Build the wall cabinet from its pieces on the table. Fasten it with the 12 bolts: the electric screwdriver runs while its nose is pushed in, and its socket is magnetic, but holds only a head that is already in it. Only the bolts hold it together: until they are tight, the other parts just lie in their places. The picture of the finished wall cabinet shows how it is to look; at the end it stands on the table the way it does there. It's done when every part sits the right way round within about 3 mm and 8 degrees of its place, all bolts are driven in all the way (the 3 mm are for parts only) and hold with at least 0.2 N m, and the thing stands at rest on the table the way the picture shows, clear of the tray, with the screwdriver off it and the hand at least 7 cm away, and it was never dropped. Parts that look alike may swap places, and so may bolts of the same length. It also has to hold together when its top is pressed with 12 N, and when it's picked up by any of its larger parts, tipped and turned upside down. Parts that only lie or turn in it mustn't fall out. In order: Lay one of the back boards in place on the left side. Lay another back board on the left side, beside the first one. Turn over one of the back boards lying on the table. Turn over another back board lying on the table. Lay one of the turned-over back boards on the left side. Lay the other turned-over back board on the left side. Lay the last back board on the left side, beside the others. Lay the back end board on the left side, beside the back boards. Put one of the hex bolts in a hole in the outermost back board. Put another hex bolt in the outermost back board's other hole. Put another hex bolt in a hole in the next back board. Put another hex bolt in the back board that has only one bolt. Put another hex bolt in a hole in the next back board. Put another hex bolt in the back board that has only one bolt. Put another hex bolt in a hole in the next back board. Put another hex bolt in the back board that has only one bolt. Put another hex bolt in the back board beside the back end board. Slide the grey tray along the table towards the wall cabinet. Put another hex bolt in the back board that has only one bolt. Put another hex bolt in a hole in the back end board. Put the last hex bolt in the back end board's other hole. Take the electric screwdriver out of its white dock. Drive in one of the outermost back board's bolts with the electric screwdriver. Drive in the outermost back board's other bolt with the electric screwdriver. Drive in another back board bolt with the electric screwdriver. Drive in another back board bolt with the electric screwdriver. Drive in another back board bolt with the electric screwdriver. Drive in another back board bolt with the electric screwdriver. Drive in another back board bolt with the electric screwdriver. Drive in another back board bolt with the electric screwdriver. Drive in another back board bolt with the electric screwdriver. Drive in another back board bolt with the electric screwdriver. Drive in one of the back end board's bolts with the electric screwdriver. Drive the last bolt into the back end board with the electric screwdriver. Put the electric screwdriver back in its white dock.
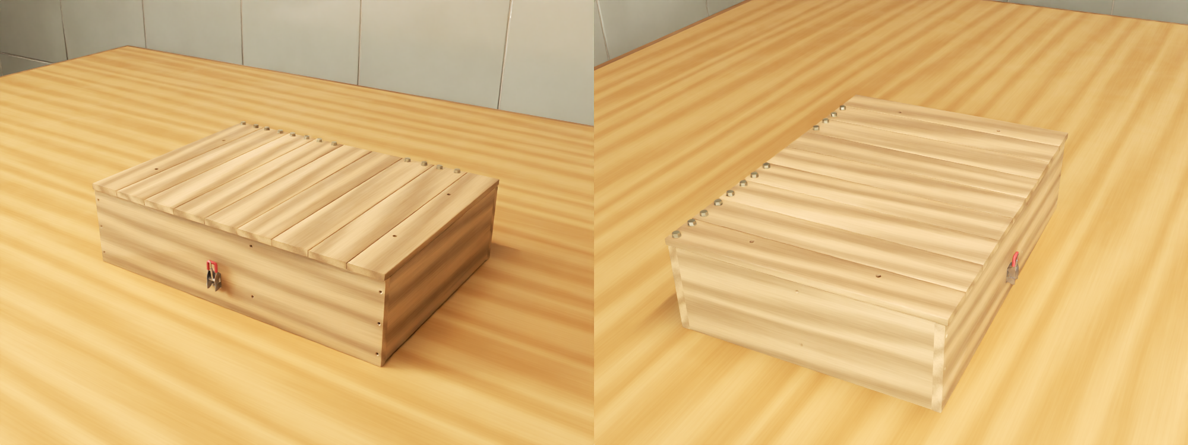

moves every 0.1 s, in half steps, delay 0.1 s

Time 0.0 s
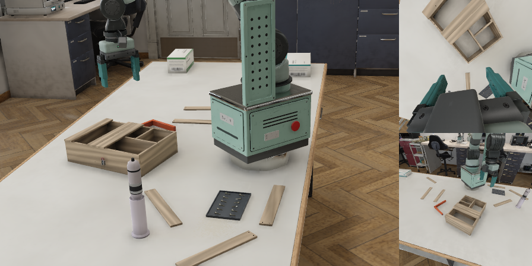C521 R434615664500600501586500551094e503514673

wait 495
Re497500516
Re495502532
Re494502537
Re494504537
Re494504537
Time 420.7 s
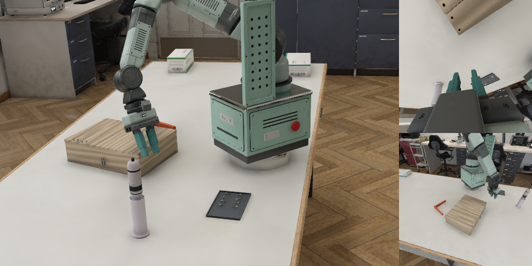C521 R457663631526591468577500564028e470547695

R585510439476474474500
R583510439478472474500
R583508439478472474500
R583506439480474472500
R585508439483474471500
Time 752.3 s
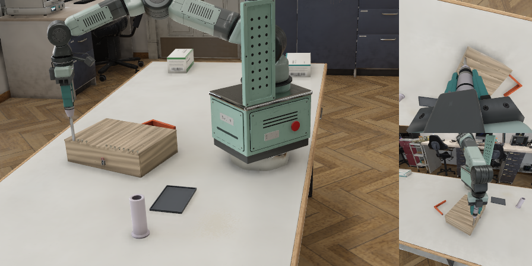C521 R386637686500600501491499600033e465559699

hold
hold
hold
R502512498
hold
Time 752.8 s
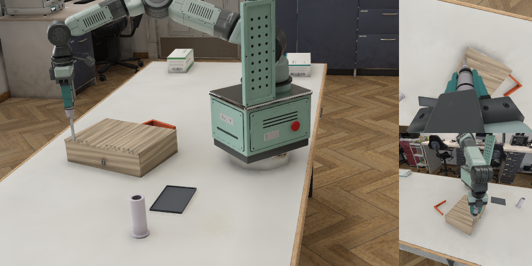C521 R386637686500600501491499600033e465559699

hold
hold
hold
hold
hold
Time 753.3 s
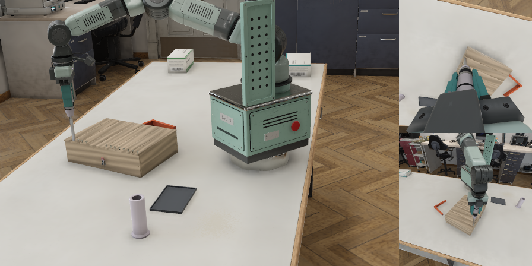C521 R386637686500600501491499600033e465559699

hold
hold
hold
hold
hold
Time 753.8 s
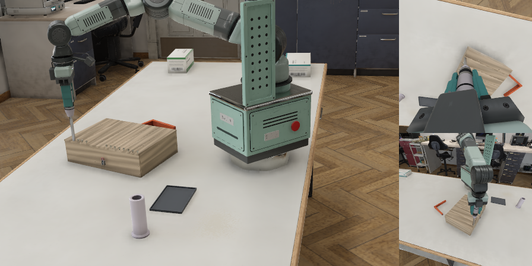C521 R386637686500600501491499600033e465559699

hold
Re498488463
hold
hold
hold
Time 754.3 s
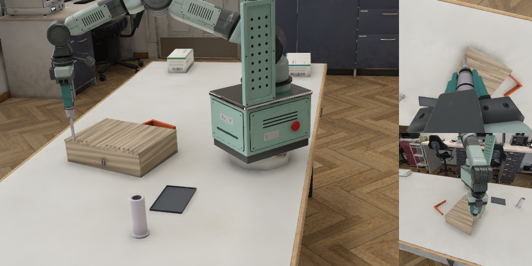C521 R386637686500600501491499600033e465557695

R502514498
hold
R502512498
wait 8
R502514498
hold
hold
hold
hold
hold
Re498502488
hold
R502512498
hold
hold
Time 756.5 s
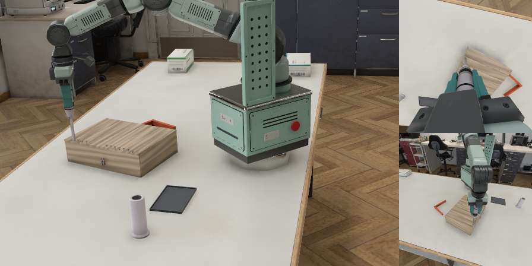C521 R386637686500600501491499600033e465556693

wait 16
Re498502488
hold
R502504498
R504480501
R504466501
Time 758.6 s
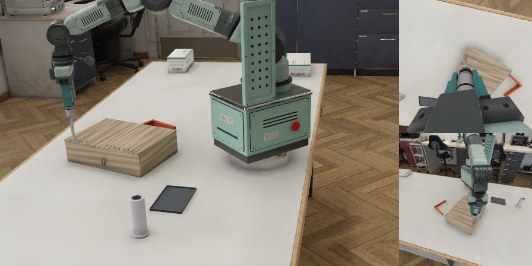C521 R386636686500600501491499600033e465555691

R504474501
hold
hold
hold
hold
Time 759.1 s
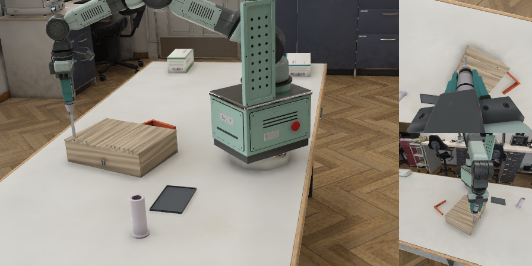C521 R387632686500600500491500600033e466553691

hold
R500488498
R498472498
R497462495
R498462498
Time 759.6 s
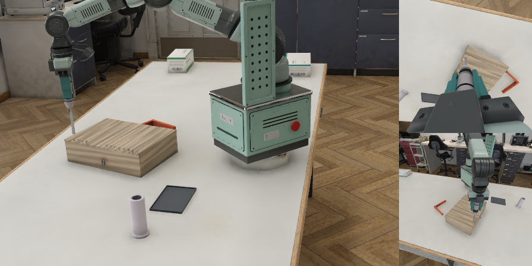C521 R387629686500600500491500600033e466553691

R498472500
R500486500
hold
R500498500
hold
hold
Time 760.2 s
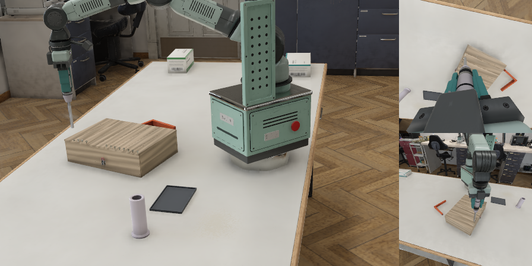C521 R386624685500600500491500600033e467551690

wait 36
R500500500
R504508499501500504500
R510518500501500508500
R514526500502500511500
R516532501502500511500
R515530496502500511500
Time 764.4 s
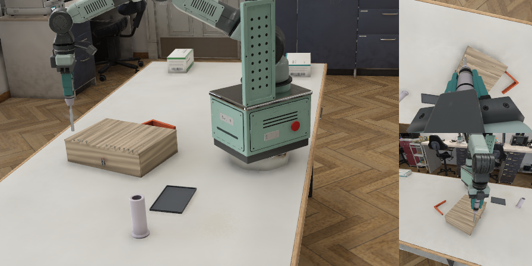C521 R388627685496600501491499600033e469547691

R511520498501500508500
R505508497
R502502500500500502500
hold
hold
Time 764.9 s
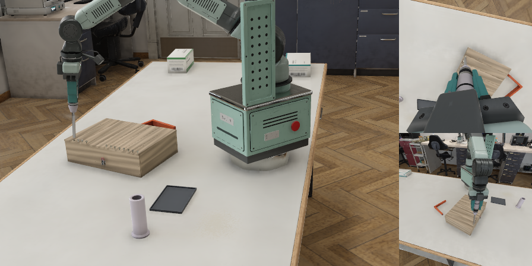C521 R390633685489599502491497600033e472543692

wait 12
R498502500
R498508502
R500514502
R500518500
R500522500
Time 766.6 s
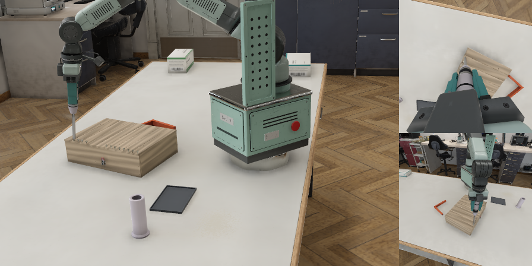C521 R390635685489599502491497600033e471544692

R500524500
hold
R502514498
R502508498
hold
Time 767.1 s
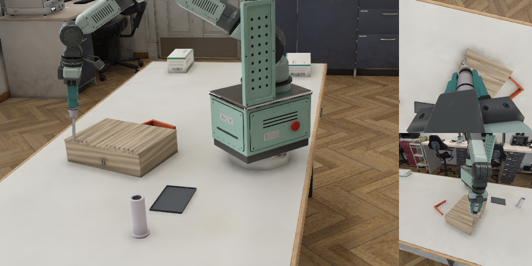C521 R390637685488599503490496599033e471545692

R502512498
hold
hold
hold
hold
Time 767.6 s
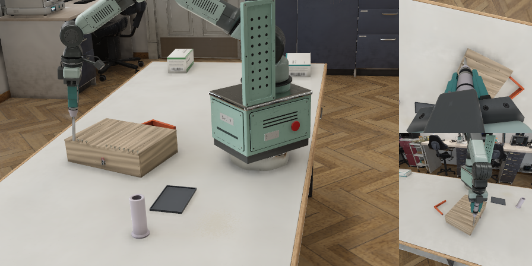C521 R390637685488599503491496600033e471545692

hold
hold
hold
hold
hold
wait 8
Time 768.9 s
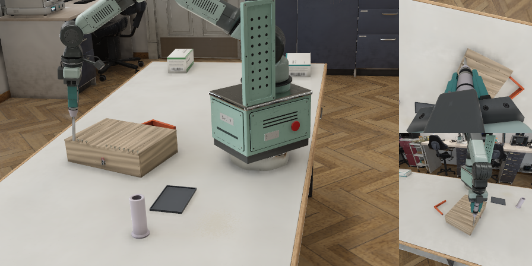C521 R390637685488599503491496600033e471545692

hold
R500510500498500498500
R498512500499500496500
R496512499497500493500
R496512501497500493500
R496512501497500491500
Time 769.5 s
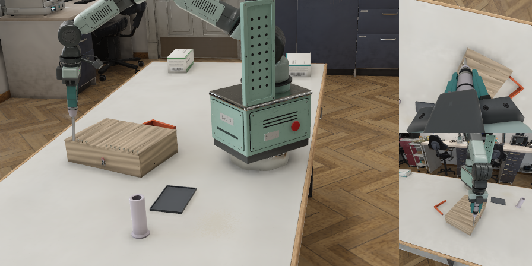C521 R389637685491600502491497600033e470547692

R494512501499500492500
R494512499499500492500
R496512501497500493500
R496514501497500493500
R496512501499500494500
